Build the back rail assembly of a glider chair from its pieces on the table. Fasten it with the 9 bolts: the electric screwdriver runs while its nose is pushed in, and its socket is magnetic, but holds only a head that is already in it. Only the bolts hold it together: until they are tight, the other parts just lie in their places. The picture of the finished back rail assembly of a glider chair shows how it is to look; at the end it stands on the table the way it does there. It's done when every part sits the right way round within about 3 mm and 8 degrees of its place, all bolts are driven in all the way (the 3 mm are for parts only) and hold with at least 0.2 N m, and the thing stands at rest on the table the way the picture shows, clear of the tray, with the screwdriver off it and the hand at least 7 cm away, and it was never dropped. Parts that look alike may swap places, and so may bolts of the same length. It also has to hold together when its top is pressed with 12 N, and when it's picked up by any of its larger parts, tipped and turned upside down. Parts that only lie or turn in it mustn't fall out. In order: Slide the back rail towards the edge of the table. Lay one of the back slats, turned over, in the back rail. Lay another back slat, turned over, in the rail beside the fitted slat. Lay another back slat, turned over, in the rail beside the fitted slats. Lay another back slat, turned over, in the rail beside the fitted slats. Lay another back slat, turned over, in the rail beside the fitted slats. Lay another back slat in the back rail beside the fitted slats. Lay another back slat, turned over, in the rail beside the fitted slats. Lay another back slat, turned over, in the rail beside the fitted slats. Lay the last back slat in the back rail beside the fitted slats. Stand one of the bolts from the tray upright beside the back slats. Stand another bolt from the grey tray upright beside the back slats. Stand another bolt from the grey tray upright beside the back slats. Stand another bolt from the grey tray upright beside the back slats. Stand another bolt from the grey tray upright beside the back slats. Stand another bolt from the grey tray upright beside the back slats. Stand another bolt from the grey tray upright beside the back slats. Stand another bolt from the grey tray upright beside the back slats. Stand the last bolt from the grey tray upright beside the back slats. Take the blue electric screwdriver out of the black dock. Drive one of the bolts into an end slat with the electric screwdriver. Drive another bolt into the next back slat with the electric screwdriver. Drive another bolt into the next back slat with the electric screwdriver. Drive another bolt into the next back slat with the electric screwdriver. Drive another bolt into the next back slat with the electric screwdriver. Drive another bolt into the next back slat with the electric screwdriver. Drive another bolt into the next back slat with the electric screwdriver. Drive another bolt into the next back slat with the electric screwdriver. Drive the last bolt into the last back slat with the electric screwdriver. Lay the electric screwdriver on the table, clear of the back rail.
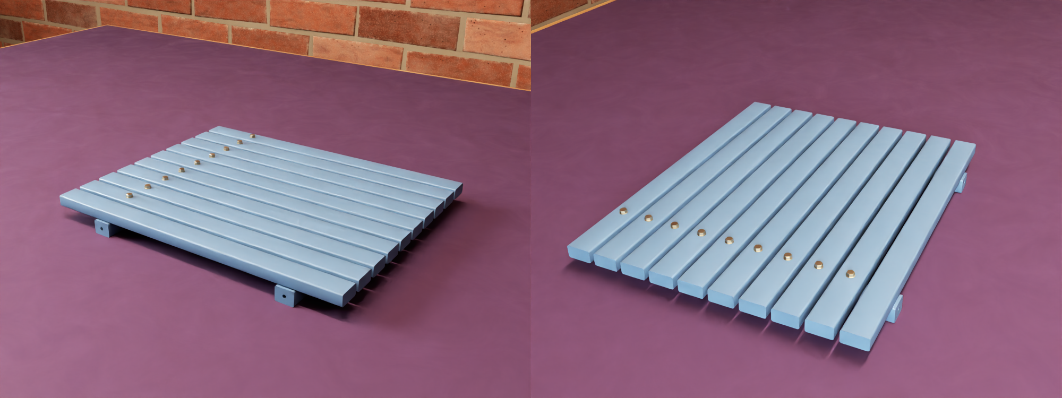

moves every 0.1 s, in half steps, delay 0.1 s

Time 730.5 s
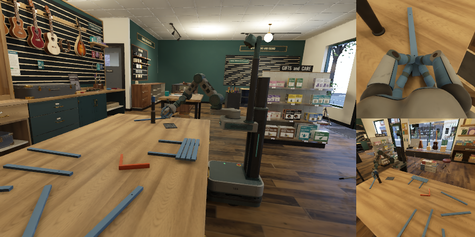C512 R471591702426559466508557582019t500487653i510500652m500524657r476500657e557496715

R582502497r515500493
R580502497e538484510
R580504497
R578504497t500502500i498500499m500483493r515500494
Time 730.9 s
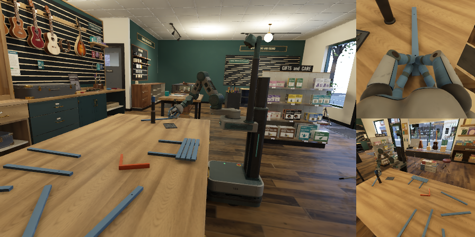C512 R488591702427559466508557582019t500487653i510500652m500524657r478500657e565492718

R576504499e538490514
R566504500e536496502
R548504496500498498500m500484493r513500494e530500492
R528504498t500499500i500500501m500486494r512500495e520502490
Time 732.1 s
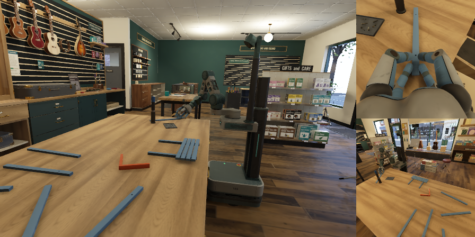C512 R505590701427559466507557582033t500474657i525500658m500526658r475500657e574490717

R500494500m500512497r482500499e508498484
R500490502m500509500r486500499
R500490502m500504501r490500500
R500490500t500499500m500501502r493500501e506496486
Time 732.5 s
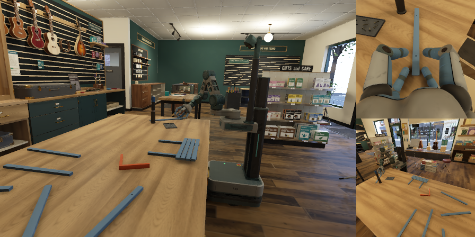C512 R505588701427559465508557582056t500463657i537500658m500538656r458500656e576489714

Rr500500501
Rr505500501
Rr507500501
hold
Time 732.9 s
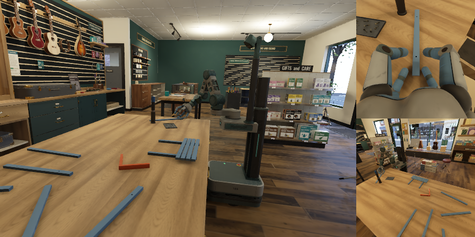C512 R505588701427559465507557582056t500462657i537500658m500538658r460500657e576489713

hold
hold
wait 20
R500496500
R500486500e500486498
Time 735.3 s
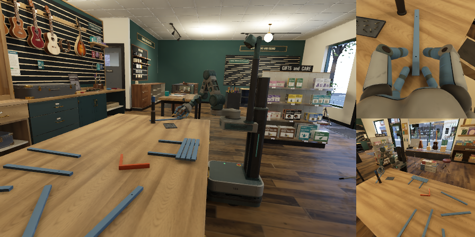C512 R505587701427559465507557582056t500462657i537500658m500538658r463500657e577488712

R500472500e498472500
R500458500e498458502
R500448500e498448502
R500440500e500440502
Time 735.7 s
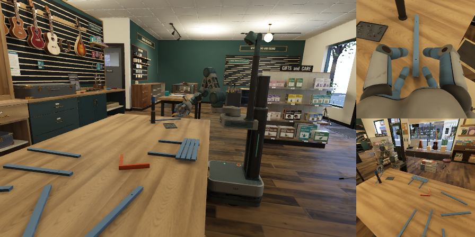C512 R505579701427559465507557582056t500462657i537500658m500537658r463500657e577480712

R500436500e498436502
R502434500e496434502
R500434500e494434502
R500440500e488434506
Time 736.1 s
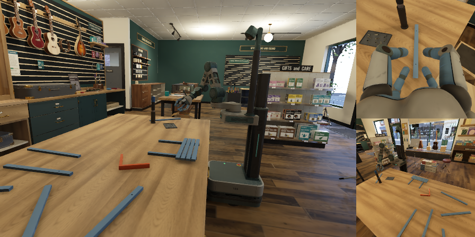C512 R505565701427559465507557582056t500462657i537500658m500537658r463500657e578467711

R500448500e486440512
R502460500e484448514
R502474498e484460514
R502488498e486478510
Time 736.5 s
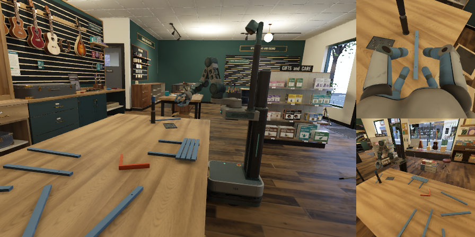C512 R505556701427559465507557582056t500462657i537500658m500537658r463500657e577458712

hold
hold
hold
hold
